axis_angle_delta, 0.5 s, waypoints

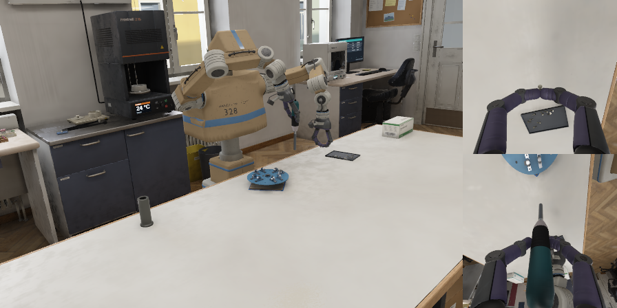R 452 19 267, 11 37 -92, -94 35 3, 24, tips 0 -19 145, 0 21 146. L 459 202 90, 0 -1 -100, -100 5 0, 0, tips 0 7 129, 0 -6 130. Base. Camera 1536 -1199 643, -75 59 -31, 63 77 -7

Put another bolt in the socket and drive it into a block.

right position: 0.0 -0.4 0.1; rotation: 0.99 0.11 0.06 0.3; gripper: 0.9; thumb: 0.0 2.9 -1.5; index: 0.0 -3.9 -2.1
left position: 0.0 -0.3 0.1; rotation: 1.00 -0.02 0.07 0.2; thumb: 0.0 -0.2 -0.1; index: 0.0 0.3 -0.3
base: 0.0 1.7 0.0
